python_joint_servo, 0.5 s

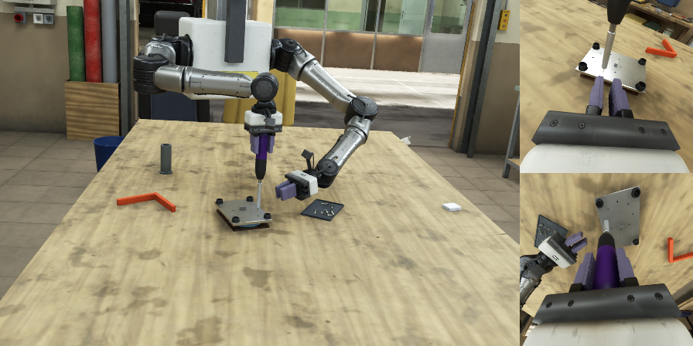R joints 87 24 -89 86 -93 89 -115, 573 -80 224, 0 1 -100, -5 -100 -1, 32. L joints 60 31 -96 82 4 22 -124, 551 5 74, 22 -95 -21, -97 -22 0, 13. Torso joints 326. Base. Camera 1943 -690 633, -87 39 -31, 39 92 6
right.servo_j([1.512, 0.411, -1.559, 1.501, -1.619, 1.553, -2.012])
right.gripper.move(0.032)
left.servo_j([1.055, 0.542, -1.679, 1.430, 0.072, 0.376, -2.169])
left.gripper.move(0.013)
torso.move(0.326)
base.move(0.000, 0.000, 0.000)

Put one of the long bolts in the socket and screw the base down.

right.servo_j([1.503, 0.410, -1.562, 1.495, -1.624, 1.546, -2.017])
right.gripper.move(0.000)
left.servo_j([1.055, 0.541, -1.679, 1.429, 0.072, 0.377, -2.169])
